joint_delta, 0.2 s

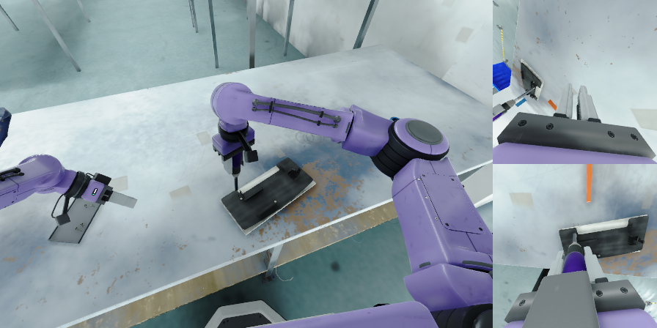R joints 90 23 94 92 -54 -113 76, 502 -29 180, 3 1 -100, 50 -86 0, 37. L joints 117 66 36 96 -19 -64 -20, 481 291 80, -1 -61 -79, 56 65 -51, 14. Torso joints 708. Base. Camera 125 -10 657, 61 -8 -78, -14 -99 0

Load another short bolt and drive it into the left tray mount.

R500501500503500501501464 L437490565412521392296497 T501 B500500500
